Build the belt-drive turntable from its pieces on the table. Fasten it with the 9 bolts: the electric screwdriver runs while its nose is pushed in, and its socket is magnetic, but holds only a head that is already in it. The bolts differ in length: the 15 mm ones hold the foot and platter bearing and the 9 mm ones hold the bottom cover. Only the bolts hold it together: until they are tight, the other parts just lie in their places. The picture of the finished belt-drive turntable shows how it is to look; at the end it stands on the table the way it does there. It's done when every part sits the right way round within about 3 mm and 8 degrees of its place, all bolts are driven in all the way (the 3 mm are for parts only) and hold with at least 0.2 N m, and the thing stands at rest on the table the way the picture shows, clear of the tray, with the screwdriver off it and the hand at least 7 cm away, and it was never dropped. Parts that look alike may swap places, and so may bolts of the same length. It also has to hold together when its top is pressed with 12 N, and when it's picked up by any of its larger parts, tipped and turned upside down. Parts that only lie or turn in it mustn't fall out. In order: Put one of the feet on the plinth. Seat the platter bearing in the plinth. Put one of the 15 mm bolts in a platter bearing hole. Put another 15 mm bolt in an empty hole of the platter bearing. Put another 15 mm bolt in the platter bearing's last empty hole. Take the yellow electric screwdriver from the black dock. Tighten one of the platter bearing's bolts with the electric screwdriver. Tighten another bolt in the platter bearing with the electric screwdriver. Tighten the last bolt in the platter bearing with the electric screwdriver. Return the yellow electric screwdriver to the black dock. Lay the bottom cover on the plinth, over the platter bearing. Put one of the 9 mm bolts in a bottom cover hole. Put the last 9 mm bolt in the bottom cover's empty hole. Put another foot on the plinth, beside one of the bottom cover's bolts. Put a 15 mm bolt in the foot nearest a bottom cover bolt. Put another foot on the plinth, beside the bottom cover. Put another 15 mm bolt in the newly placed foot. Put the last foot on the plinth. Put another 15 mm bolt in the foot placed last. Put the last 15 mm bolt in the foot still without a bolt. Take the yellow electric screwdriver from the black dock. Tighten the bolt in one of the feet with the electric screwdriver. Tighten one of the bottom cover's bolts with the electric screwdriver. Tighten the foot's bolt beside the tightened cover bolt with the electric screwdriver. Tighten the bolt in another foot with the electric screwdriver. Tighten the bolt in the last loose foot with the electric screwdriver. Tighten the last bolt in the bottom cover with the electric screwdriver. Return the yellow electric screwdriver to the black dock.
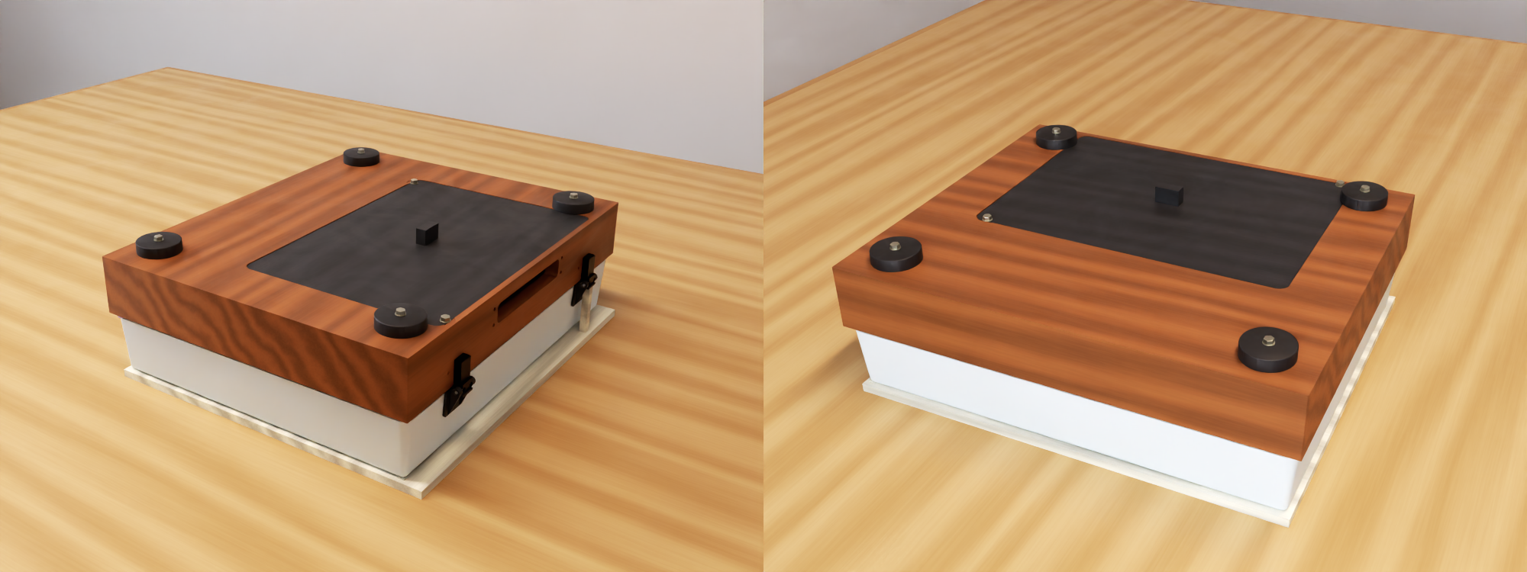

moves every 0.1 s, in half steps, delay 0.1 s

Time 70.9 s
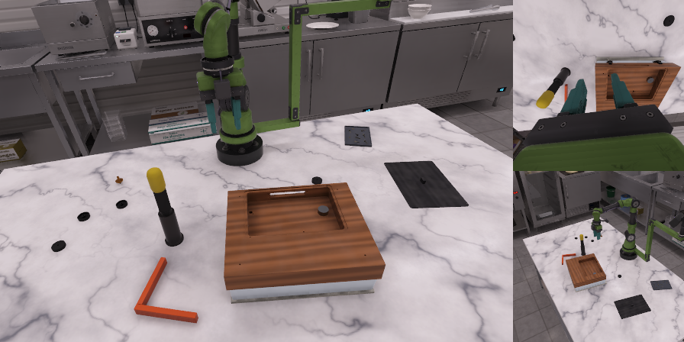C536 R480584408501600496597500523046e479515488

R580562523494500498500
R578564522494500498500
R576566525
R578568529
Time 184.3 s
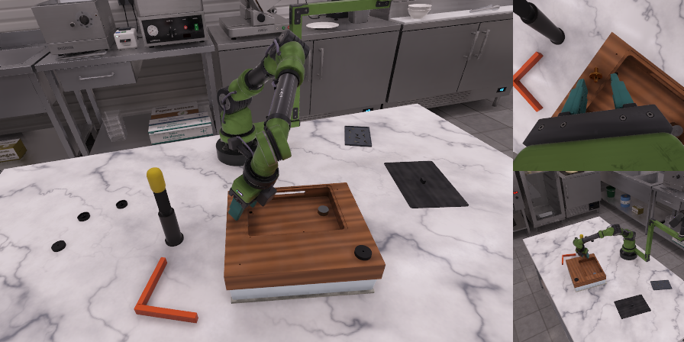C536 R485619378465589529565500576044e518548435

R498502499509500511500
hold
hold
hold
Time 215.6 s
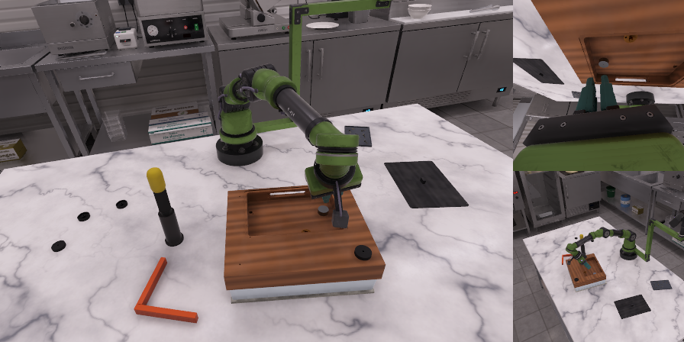C536 R537608376516584553403524491013e499558417

R596510535508504461500
R599512535505506459500
R599514530501508461500
R603514525497512463500
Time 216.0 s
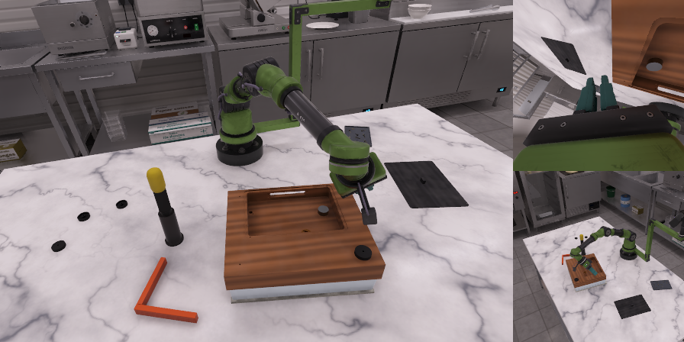C536 R558611383540572556414551496013e500556419

R602514520491514464500
R600516519484514464500
R600514519478512466500e515478521
R599506520474512468500
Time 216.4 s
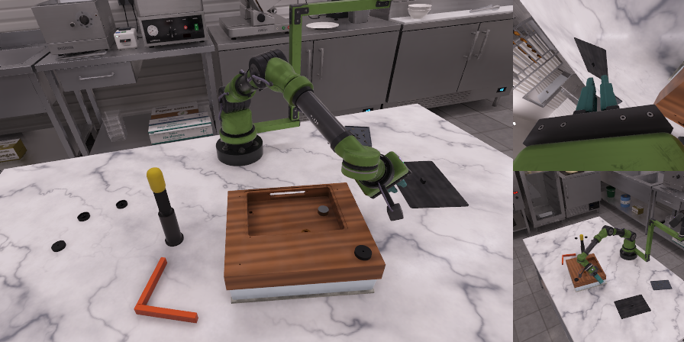C536 R580614388563563546430571498013e504552423

R599502527470510473500
R599500535469510478500
R598498542470508480500
R596498545471508482500
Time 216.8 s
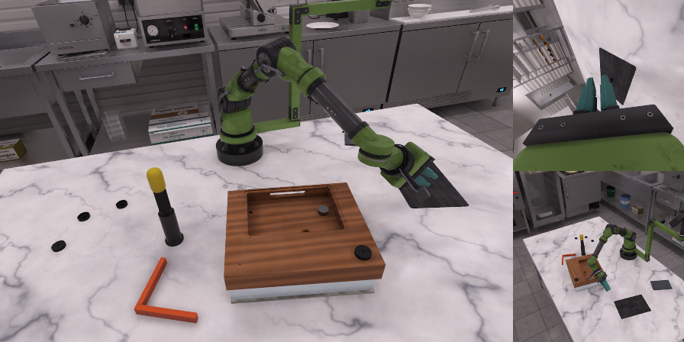C536 R598614393575558531442581488013e509548429

R593498553473508486500
R588498559477510488500
R583502563481514491500
R579506568485516494500
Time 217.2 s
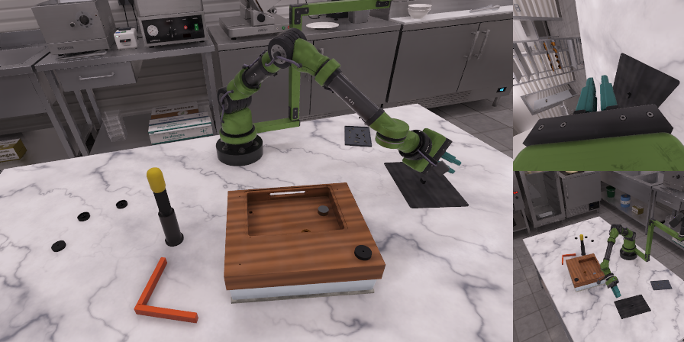C536 R620614406584553514451583475013e516545436

R572512575487518498500
R565518577490520503500
R550522578496520509500
R535524575499520512500
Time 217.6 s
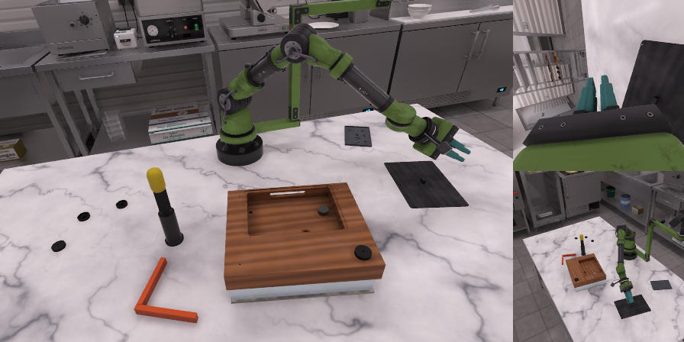C536 R634616420585553500449582474013e524544445

R518524570501518513500e519498531
R507526565502514514500e510506507
R501526560502512514500
R496528559503512517500
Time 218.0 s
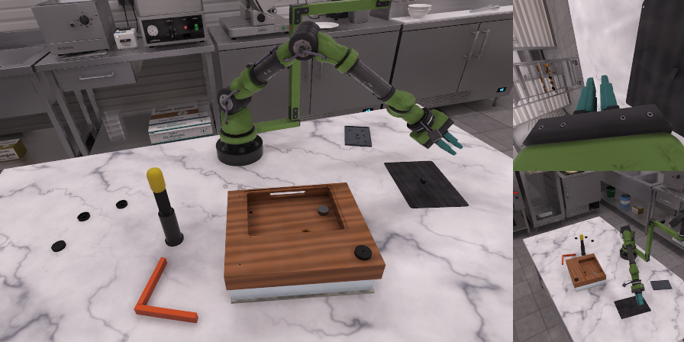C536 R638622435579561490438577482013e528545451

R492530569505510521500
R483530574506510522500
R474530583507508525500
R468528588507508527500
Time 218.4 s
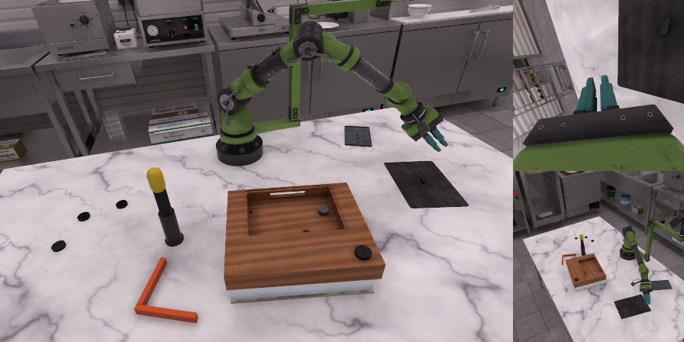C536 R636628451567573486426566491013e531546454

R461528588508506530500
R455526586508504530500
R446524584508502530500
R442518584509502531500
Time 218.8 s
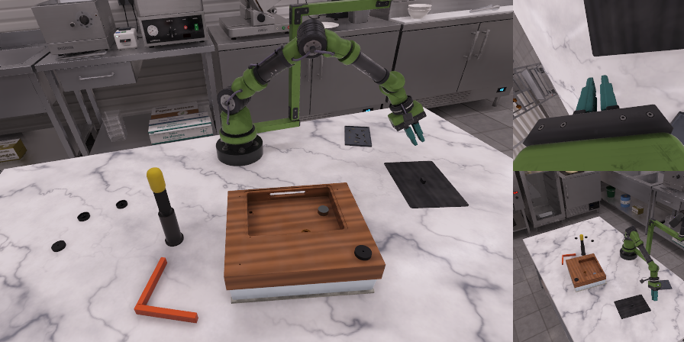C536 R627634470549586488413549497013e534546459

R439512584509500531500e507502515
R436510582508498533500
R432508579508498533500
R431506578509498531500
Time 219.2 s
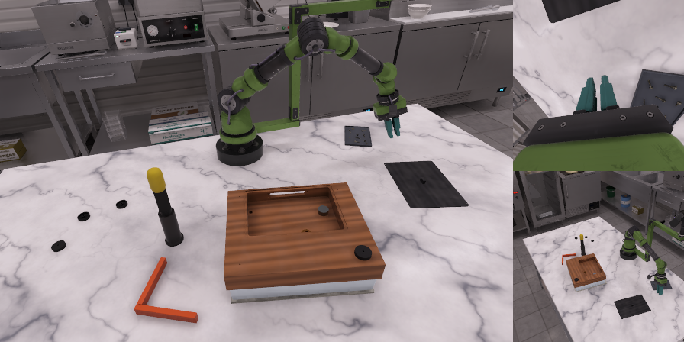C536 R615637486530595493405530499013e535545463

R430504575508496530500
R432504567508494530500e509512501
R444508553507496525500
R462518535504498518500
